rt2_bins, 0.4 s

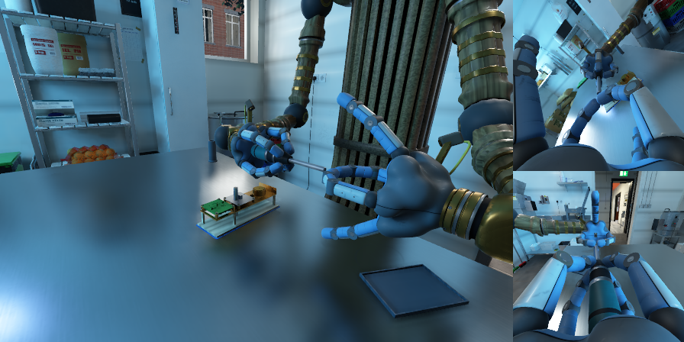R 580 132 204, 5 100 -1, 70 -4 -71, 24, tips 0 -20 177, 20 3 178, -2 24 178, -22 0 177. L 579 268 206, 0 -100 0, -100 0 0, 0, tips 0 9 162, 130 0 170, 0 -9 162, -130 0 169. Base. Camera 945 519 345, -57 -76 -32, -80 60 1

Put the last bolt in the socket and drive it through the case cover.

0 128 128 128 128 128 128 243 128 128 128 128 128 128 129 128 128 128 128 128 128 114 128 128 128 128 255 128 128 128 121 128 132 128 128 128 134 128 131 128 128 128
